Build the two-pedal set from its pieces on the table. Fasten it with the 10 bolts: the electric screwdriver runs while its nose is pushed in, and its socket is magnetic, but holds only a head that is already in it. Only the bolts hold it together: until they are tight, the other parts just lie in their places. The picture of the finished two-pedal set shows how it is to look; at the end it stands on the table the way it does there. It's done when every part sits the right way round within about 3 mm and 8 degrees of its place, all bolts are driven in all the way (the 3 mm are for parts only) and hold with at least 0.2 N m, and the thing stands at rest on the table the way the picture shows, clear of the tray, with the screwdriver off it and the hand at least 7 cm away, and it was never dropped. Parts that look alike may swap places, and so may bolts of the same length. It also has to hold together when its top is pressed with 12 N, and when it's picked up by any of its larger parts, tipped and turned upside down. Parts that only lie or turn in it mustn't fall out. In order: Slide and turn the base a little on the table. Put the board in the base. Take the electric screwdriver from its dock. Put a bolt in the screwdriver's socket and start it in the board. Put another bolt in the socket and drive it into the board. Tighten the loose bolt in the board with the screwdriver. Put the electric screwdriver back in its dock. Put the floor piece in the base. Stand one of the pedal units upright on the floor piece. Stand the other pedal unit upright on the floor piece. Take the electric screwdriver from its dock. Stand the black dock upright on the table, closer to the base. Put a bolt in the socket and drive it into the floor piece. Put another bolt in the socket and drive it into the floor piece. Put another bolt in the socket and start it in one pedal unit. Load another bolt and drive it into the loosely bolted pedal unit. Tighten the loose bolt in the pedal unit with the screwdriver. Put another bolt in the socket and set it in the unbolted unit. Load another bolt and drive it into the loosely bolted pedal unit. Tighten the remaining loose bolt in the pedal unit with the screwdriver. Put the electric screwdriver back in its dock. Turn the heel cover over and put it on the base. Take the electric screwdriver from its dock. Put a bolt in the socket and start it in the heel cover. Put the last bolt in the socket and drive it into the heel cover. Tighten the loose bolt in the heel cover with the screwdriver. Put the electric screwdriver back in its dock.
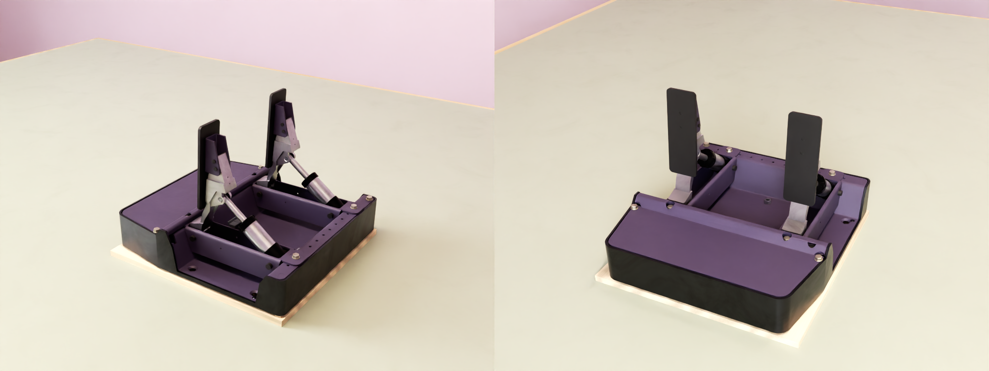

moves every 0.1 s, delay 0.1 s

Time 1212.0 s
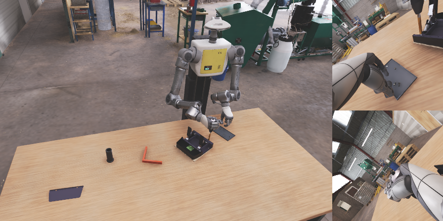C536 R602727537600500493493498400000t522561616i521538576m506537576r490534570e522753645 L622768582493600497461500592007t517466622i519433623m507453580r489457571e661754673

hold
hold
Rr499511489
hold
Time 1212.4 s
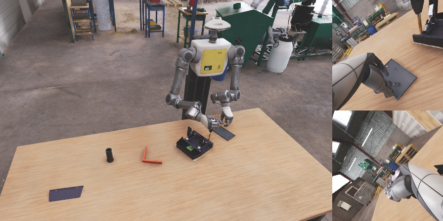C536 R602727537600500493493498400000t522561616i521538576m506537576r490533570e522753645 L622768582493600497461500592007t517466622i519433623m507453580r489457571e661754673

hold
hold
hold
hold
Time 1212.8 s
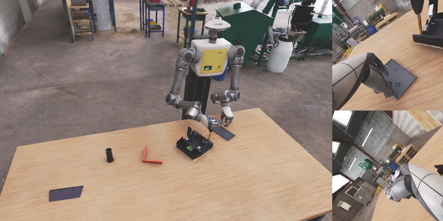C536 R602727537600500493493498400000t522561616i521538576m506537576r490533570e522753645 L622768582493600497461500592007t517466622i519433623m507453580r489457571e661754673

hold
Rm501509487
R501499501
R502498501r500511489
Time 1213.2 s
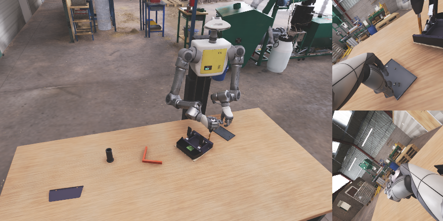C536 R602727537600500493493498400000t522561616i521538576m506537576r490533570e522753645 L622768582493600497461500592007t517466622i519433623m507453580r489457571e661754673

hold
R502498501
R502499501
R501500502m500509488
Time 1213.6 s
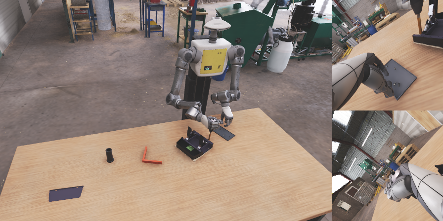C536 R602727537600500493493498400000t522561616i521538576m506537576r491533569e522753645 L622768582493600497461499592007t517466622i519433623m507453580r489457571e661754673

R501500502
Rr499511490
hold
hold
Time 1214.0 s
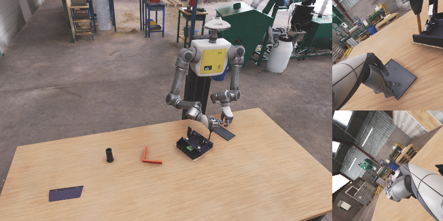C536 R602727537600500493493497400000t522561616i521538576m506537576r490533570e522753645 L622768582493600497461500592007t517466622i519433623m507453580r489457571e661754673

hold
hold
Rm499509487
hold
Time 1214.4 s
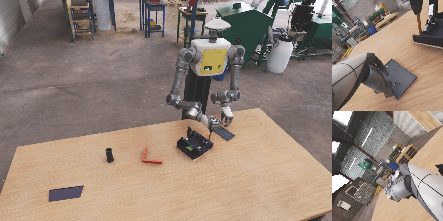C536 R602727537600500493493498400000t522561616i521538576m506537576r490533570e522753645 L622768582493600497461500592007t517466622i519433623m507453580r489457571e661754673

hold
R500500501
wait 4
Rm500509488
hold
hold
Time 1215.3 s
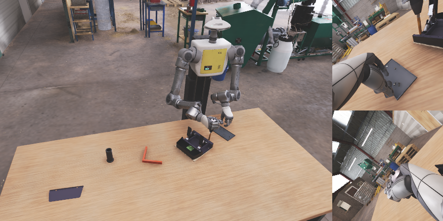C536 R602727537600500493493498400000t522561616i521538576m506537576r490533570e522753645 L622768582493600497461500592007t517466622i519433623m507453580r489457571e661754673

hold
hold
hold
Rr498511490
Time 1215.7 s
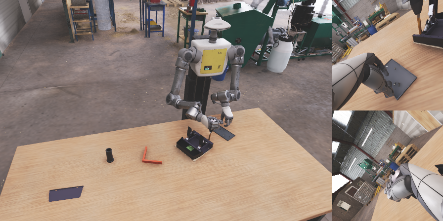C536 R602727537600500493493498400000t522561616i521538576m506537576r490533570e522753645 L622768582493600497461500592007t517466622i519433623m507453580r489457571e661754673

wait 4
Rr499511489
Rm501509487
hold
hold
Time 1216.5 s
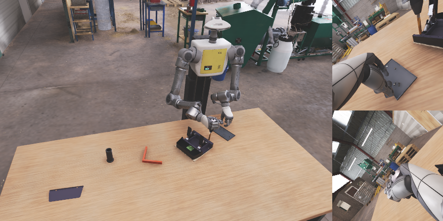C536 R602727537600500493493498400000t522561616i521538576m506537576r490533569e522753645 L622768582493600497461500592007t517466622i519433623m507453580r489457571e661754673

hold
Rr499511490
R500499503
R499499504m500509488
R500497504r500511489
R500496503
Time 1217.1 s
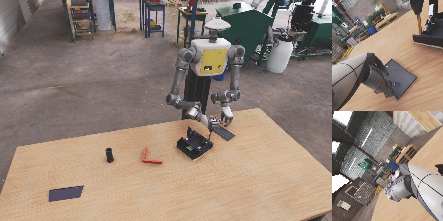C536 R602727537600500493493498400000t522561616i521538576m506537576r490534570e522753645 L622768582492600497461499592007t517466622i519433623m507453580r489457571e661754673

R501493502
R501491501
hold
hold
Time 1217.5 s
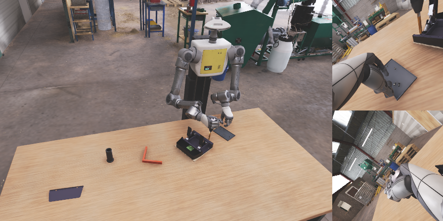C536 R602725538600499493493498400000t522561616i521538576m506537576r491533569e523753645 L622768582492600497461499592007t517466622i519433623m507453580r489457571e661754673

R500498502
hold
Rm499509487r499511490
hold
hold
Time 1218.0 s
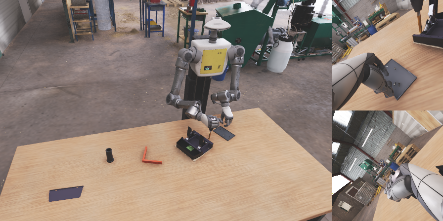C536 R602725538600499493493498400000t522561616i521538576m506537576r490533570e523753645 L622768582493600497461499592007t517466622i519433623m507453580r489457571e661754673

hold
hold
hold
hold
Rm500509488
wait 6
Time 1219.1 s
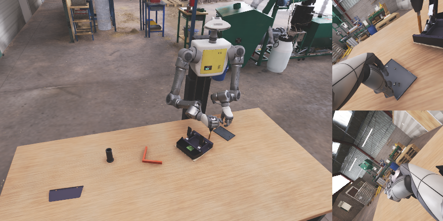C536 R602725538600499493493498400000t522561616i521538576m506537576r490533570e523753645 L622768582493600497461499592007t517466622i519433623m507453580r489457571e661754673

Rm501509487
hold
hold
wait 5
Rm500509487
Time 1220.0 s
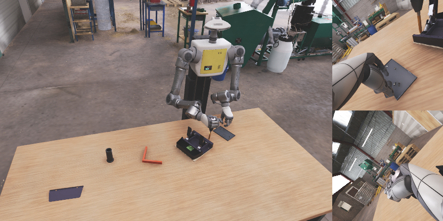C536 R602725538600499493493498400000t522561616i521538576m506537576r490533570e523753645 L622768582493600497461499592007t517466622i519433623m507453580r489457571e661754673

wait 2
Rr498511489
hold
R500500501
R498502500
R497503500
Rm500509488r499511490
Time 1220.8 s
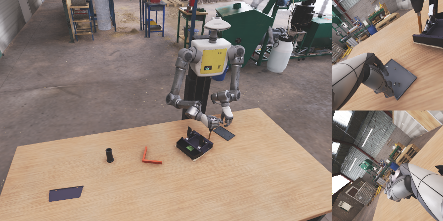C536 R602726538600499493493498400000t522561616i521538576m506537576r490533569e522753645 L622768582492600497461499592007t517466622i519433623m507453580r489457571e661754673

hold
hold
Rr500511489
hold
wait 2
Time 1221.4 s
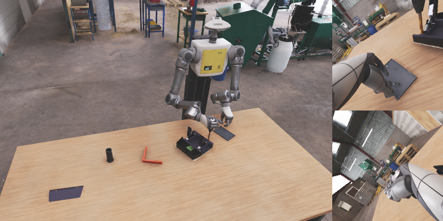C536 R601727537600499493493498400000t522561616i521538576m506537576r490533569e521753645 L622768582493600497461499592007t517466622i519433623m507453580r489457571e661754673

hold
hold
hold
hold
Rr499511490
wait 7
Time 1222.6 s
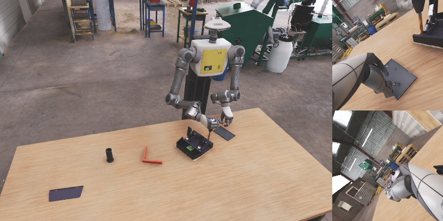C536 R601727537600499493493498400000t522561616i521538576m506537576r490533570e521753645 L622768582493600497461499592007t517466622i519433623m507453580r489457571e661754673

hold
Rm499509487
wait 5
Rm500509488
hold
hold
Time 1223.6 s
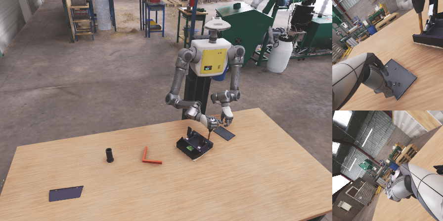C536 R601727537600499493493498400000t522561616i521538576m506537576r490533570e521753645 L622768582493600497461499592007t517466622i519433623m507453580r489457571e661754673

hold
hold
hold
R501498501m501509487
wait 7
Rm500509488
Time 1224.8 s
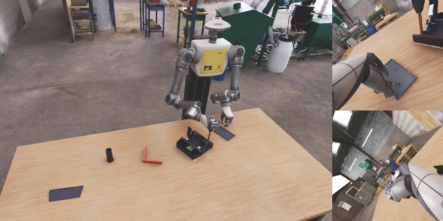C536 R601727537600499493493498400000t522561616i521538576m506537576r490533570e521753645 L622768582493600497461499592007t517466622i519433623m507453580r489457571e661754673

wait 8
R501498501
R501498500
Rm499509487
hold
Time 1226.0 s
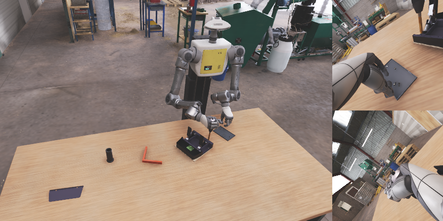C536 R601726537600499493493498400000t522561616i521538576m506537576r490533570e521752645 L622768582493600497461499592007t517466622i519433623m507453580r489457571e661754673

hold
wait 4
Rm500509488r499511489
R500499501
R500500501
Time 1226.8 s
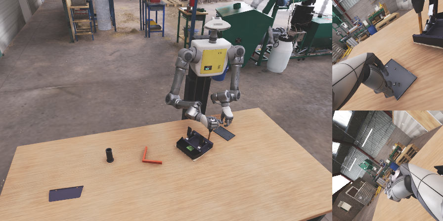C536 R601726537600499493493498400000t522561616i521538576m506537576r490533570e521752645 L622768582493600497461499592007t517466622i519433623m507453580r489457571e661754673

hold
R501500502
Rm501509487
hold
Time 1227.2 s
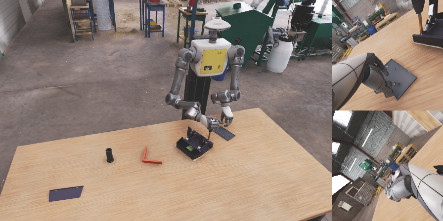C536 R601727537600499493493498400000t522561616i521538576m506537576r490533569e521752645 L622768582493600497461499592007t517466622i519433623m507453580r489457571e661754673

hold
Ri501508485
R500498501
hold
hold
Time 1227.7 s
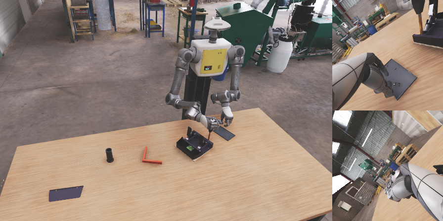C536 R601727537600499493493498400000t522561616i521538576m506537576r490533569e521752645 L622768582493600497461499592007t517466622i519433623m507453580r489457571e661754673

R501498501
R502498501m500509488
Rr499511490
R502498501
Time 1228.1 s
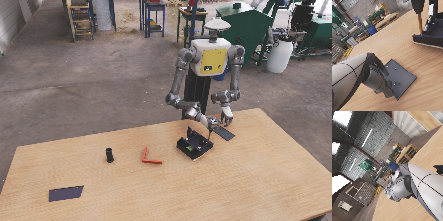C536 R601727537600499493493498400000t522561616i521538576m506537576r490533569e521752645 L622768582493600497461499592007t517466622i519433623m507453580r489457571e661754673

R502498501
hold
R501499501
R502499501
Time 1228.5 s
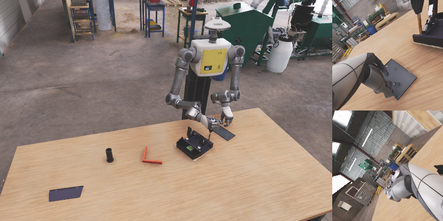C536 R602727537600499493493498400000t522561616i521538576m506537576r490533570e522752645 L622768582493600497461499592007t517466622i519433623m507453580r489457571e661754673

hold
R501499501
hold
hold
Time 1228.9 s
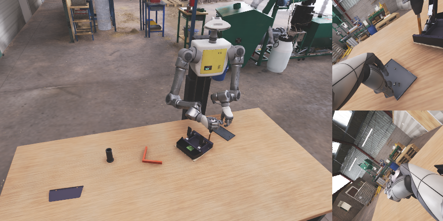C536 R602727536600499493493498400000t522561616i521538576m506537576r490533570e522752645 L622768582493600497461499592007t517466622i519433623m507453580r489457571e661754673

Rm499509487
hold
hold
hold
hold
hold
Rm500509488
hold
hold
hold
Ri500508484
hold
hold
Rm501509487
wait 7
Rr500511490
Rm500509488
Ri501508484
hold
hold
R501499501
hold
R501500501
hold
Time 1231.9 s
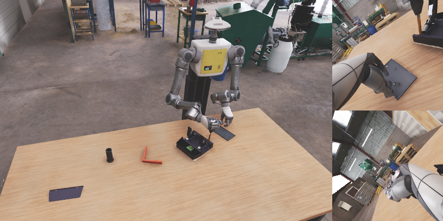C536 R602728536600499493493498400000t522561616i521538576m506537576r491534570e522752644 L622768582493600497461499592007t517466622i519433623m507453580r489457571e661754673

R501499501r499511489
hold
hold
hold
Rm499509487
hold
hold
hold
hold
hold
hold
Rm500509488
Rr499511490
hold
hold
hold
hold
Rm501509487
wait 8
Rm500509488
hold
hold
hold
hold
R501499502
R501500502
R502502502
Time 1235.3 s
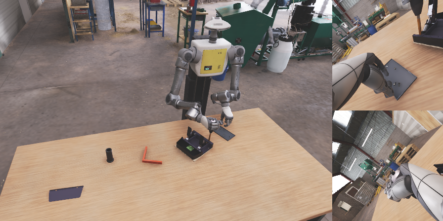C536 R602728536600500493493498400000t522561616i521538576m506537576r490533570e522752645 L622768582493600497461499592007t517466622i519433623m507453580r489457571e661754673

R501503502m499509487
R501504501
hold
hold
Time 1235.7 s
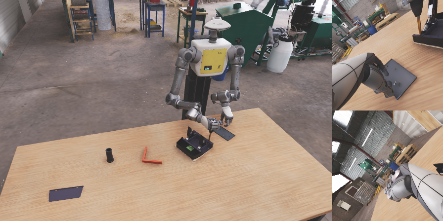C536 R602729536600500493493497400000t522561616i521538576m506537576r490533570e522752644 L622768582493600497461500592007t517466622i519433623m507453580r489457571e661754673

R500502501
hold
R500502501
Rm500509487
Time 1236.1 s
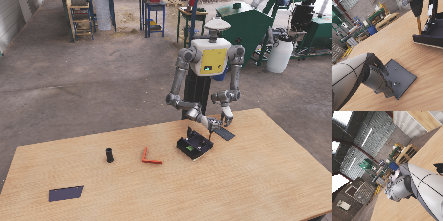C536 R602729536600501493493497400000t522561616i521538576m506537576r490533570e522752644 L622768582493600497461500592007t517466622i519433623m507453580r489457571e661754673

hold
hold
R501502501
hold
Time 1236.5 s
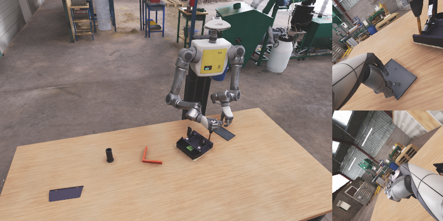C536 R602729536600501493493498400000t522561616i521538576m506537576r490533570e522752644 L622768582492600497461500592007t517466622i519433623m507453580r489457571e661754673

hold
R500502502
hold
R500502502
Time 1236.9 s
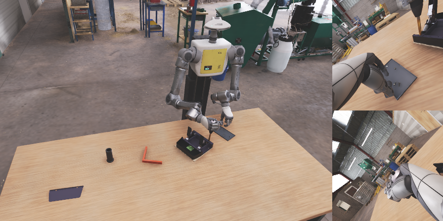C536 R602729536600501493493497400000t522561616i521538576m506537576r490534570e522752644 L622768582492600497461500592007t517466622i519433623m507453580r489457571e661754673

hold
hold
hold
R500502501
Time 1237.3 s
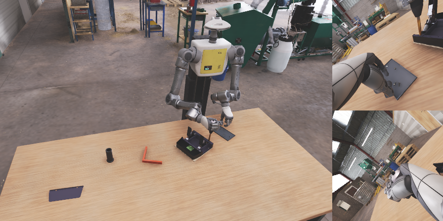C536 R602730536600501493493497400000t522561616i521538576m506537576r490534570e522752645 L622768582493600497461500592007t517466622i519433623m507453580r489457571e661754673

R500503501m500509488
hold
hold
hold
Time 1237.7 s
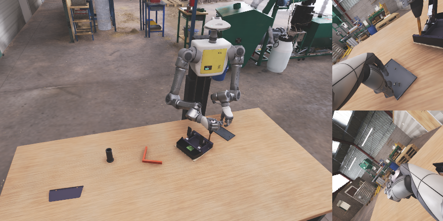C536 R602730536600501493493497400000t522561616i521538576m506537576r490534570e521752644 L622768582492600497461500592007t517466622i519433623m507453580r489457571e661754673

hold
hold
hold
hold
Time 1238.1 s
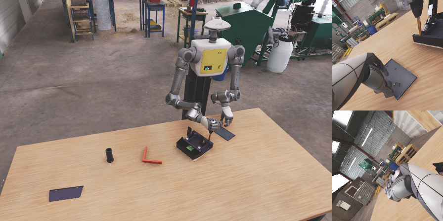C536 R602730536600501493493497400000t522561616i521538576m506537576r490534570e522752645 L622768582493600497461500592007t517466622i519433623m507453580r489457571e661754673

hold
Rr498511489
hold
hold
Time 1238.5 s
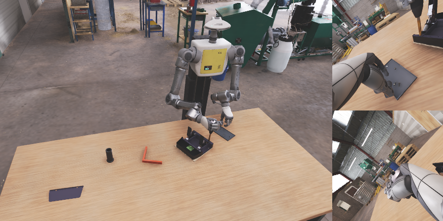C536 R602730536600501493493497400000t522561616i521538576m506537576r490533570e521752645 L622768582493600497461500592007t517466622i519433623m507453580r489457571e661754673

Rr499511489
Ri501509485
R501503501
hold
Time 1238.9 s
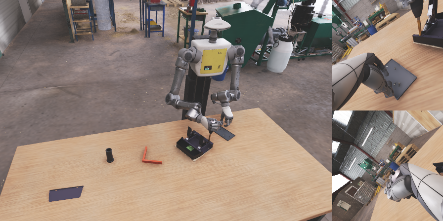C536 R602730536600500493493497400000t522561616i521538576m506537576r490533569e521752644 L622768582493600497461500592007t517466622i519433623m507453580r489457571e661754673

Rr499511490
hold
hold
hold
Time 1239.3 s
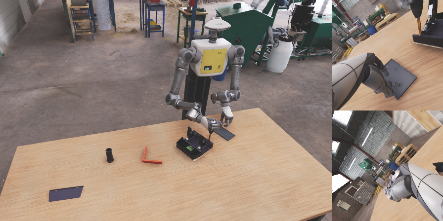C536 R602730536600501493493497400000t522561616i521538576m506537576r490533569e521752644 L622768582493600497461500592007t517466622i519433623m507453580r489457571e661754673

R500501502
R500499502
R499497502
R499496503500497499500
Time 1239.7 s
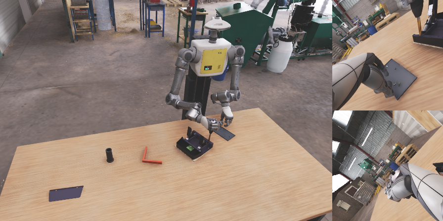C536 R602730536600501493493497400000t522561616i521538576m506537576r490533570e521752645 L622768582493600497461500592007t517466622i519433623m507453580r489457571e661754673

R499496504500495499500
R500494503500496500500m501509488
R501493502
R502490501500501501500r500511490
